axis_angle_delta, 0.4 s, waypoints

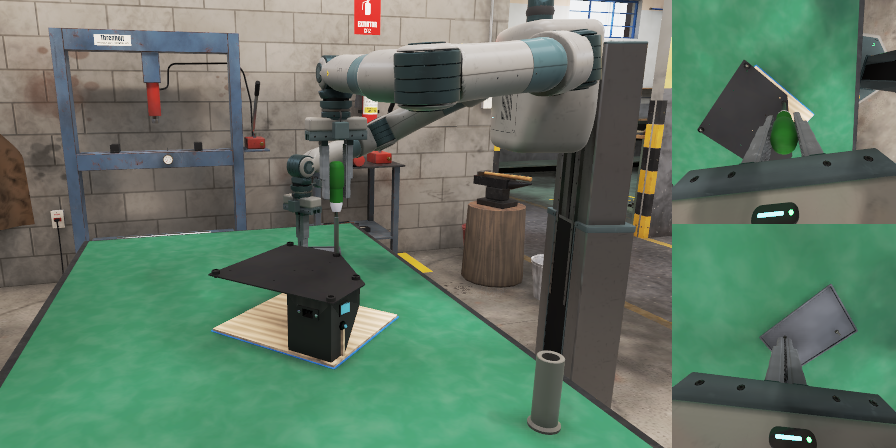R 649 -271 15, 0 0 -100, -71 70 1, 2. L 553 185 273, 0 -1 -100, -96 -26 0, 36. Base. Camera 579 1355 486, -2 -97 -24, -100 2 0

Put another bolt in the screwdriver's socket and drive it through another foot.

right position: 0.0 0.0 0.0; gripper: 0.0
left position: 0.0 0.0 -0.5; gripper: 2.6
base: 0.0 0.0 0.0
